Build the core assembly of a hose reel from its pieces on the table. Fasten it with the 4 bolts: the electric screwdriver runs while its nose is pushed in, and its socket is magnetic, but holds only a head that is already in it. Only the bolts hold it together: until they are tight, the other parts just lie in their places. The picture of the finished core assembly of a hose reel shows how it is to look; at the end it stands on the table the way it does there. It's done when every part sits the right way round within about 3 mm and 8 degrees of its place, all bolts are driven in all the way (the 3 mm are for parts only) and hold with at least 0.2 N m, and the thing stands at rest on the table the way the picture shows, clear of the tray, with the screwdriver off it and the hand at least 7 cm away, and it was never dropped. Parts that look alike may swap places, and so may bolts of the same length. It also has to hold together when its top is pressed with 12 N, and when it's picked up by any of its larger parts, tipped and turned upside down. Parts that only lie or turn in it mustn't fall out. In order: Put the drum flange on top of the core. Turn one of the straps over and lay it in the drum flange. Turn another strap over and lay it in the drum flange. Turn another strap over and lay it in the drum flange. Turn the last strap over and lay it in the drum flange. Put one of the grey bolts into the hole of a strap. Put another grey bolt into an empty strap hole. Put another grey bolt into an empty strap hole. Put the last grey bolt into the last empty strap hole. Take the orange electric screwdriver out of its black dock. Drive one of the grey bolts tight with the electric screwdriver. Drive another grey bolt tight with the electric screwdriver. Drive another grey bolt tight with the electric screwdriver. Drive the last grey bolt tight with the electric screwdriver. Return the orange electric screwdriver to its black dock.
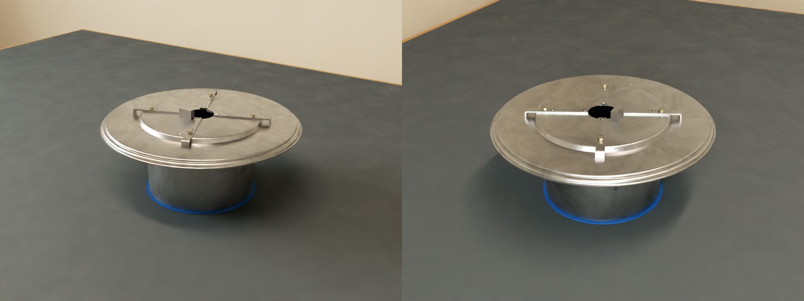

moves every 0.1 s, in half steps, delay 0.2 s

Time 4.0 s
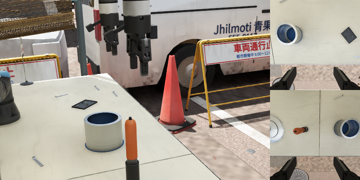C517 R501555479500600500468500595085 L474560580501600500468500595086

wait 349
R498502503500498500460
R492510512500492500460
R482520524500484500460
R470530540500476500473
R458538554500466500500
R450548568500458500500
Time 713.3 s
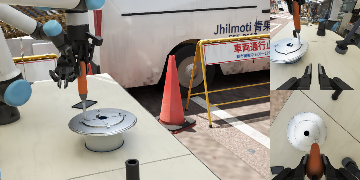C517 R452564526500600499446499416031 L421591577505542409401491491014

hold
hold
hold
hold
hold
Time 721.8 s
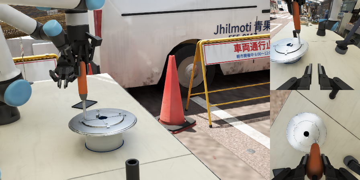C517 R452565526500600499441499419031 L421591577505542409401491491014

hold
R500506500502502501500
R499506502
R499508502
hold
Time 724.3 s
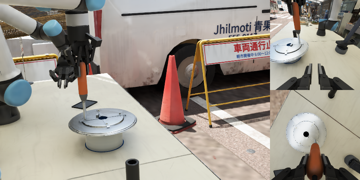C517 R452565526500600498439499421031 L421591577505542409401491491014

hold
hold
hold
hold
hold
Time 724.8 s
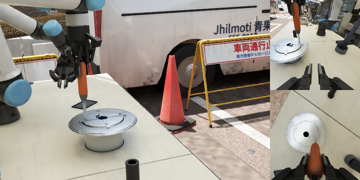C517 R452565526500600498438499421031 L421591577505542409401491491014

hold
hold
hold
hold
hold
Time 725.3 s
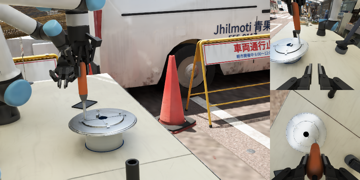C517 R452565526500600498438499421031 L421591577505542409401491491014

hold
hold
hold
hold
R498506499
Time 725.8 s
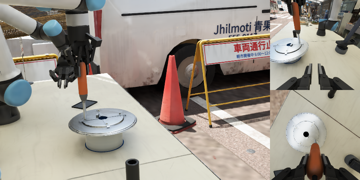C517 R452565526500600498438499421031 L421591577505542409401491491014

R500500500
R500492500
R501484498
R499480497503500499500
R498478496503500499500
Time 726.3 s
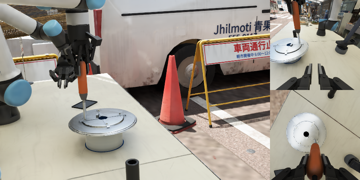C517 R452564526500600498438499421031 L421591577505542409401491491014

hold
R501496498
R501504498502500501500
R500504500
R499502502
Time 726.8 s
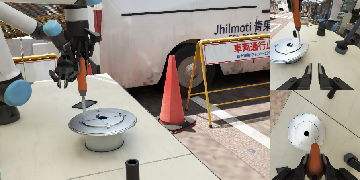C517 R452561526500600500438500421031 L421591577505542409401491491014

R499502502
hold
R500500500
hold
hold
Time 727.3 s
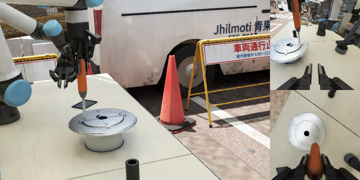C517 R452562526499600501438501421031 L421591577505542409401491491014

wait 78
R500500500
R501504498
R502508497
R501508498
R500508500
R500506500500502500500
R500508500
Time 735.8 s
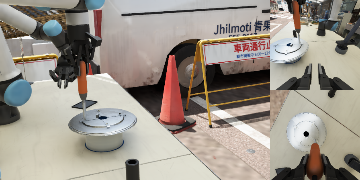C517 R452564525499600501438500421031 L421591577505542409401491490014

hold
hold
R500508500
hold
R500506500499502497500
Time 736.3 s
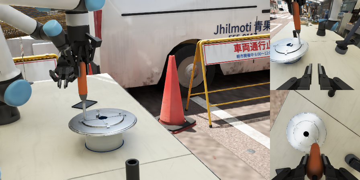C517 R452565525499600501438500422031 L421591577505542409401491491014

R498506499
R501508498
hold
hold
R500508500
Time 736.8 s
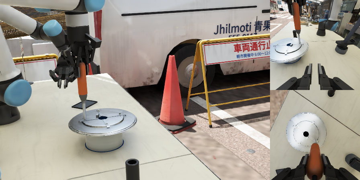C517 R452565525499600501437501422031 L421591577505542409401491491014

hold
R500508500498502499500
hold
hold
hold
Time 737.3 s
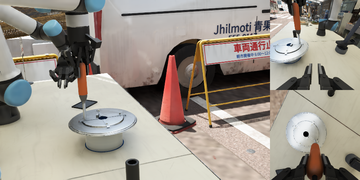C517 R452565526499600501437500423031 L421591577505542409401491491014

R501508498
R501510498501502498500
hold
R500506500
R500506500
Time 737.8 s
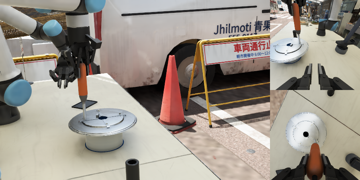C517 R452566525499600501436500423031 L421591577505542409401491491014

R500508500
hold
hold
R500508500
R500508500498502499500
